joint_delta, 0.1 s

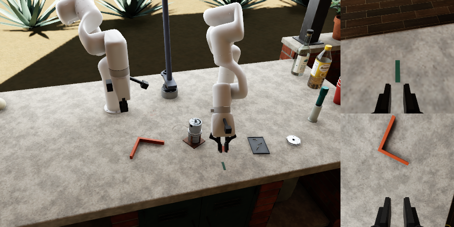R joints 48 -27 -37 130 -16 73 -72, 429 -298 272, 0 0 -100, 100 2 0, 17. L joints 64 27 -42 138 -20 -16 42, 561 109 68, 59 -10 -80, -17 -98 0, 17. Camera 1367 -335 930, -77 19 -61, 24 97 0

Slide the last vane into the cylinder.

L497502503498500500501500
